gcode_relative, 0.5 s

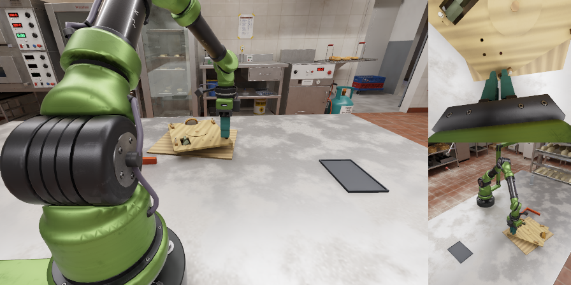R 446 -177 58, 0 0 -100, 98 -18 0, 12. Camera -174 -122 314, 90 -2 -43, -3 -100 -1

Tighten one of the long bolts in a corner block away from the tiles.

G91 G1 X-3.4 Y-0.1 Z0.1 A0.0 B0.0 C31.4 S12.8
